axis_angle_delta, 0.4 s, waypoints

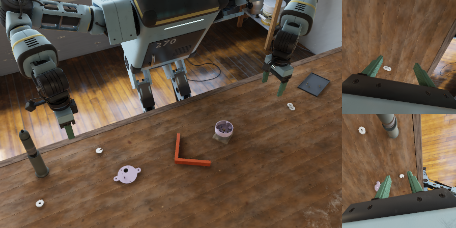R 359 -531 927, -1 0 -100, -100 -3 1, 44. L 448 264 893, 1 0 -100, -100 0 -1, 84. Base. Camera 1136 -537 1727, -62 31 -72, 44 90 1

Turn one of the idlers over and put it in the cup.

right position: 0.2 8.0 -9.7; rotation: -0.06 0.05 -1.00 4.1
left position: 0.0 0.0 0.0
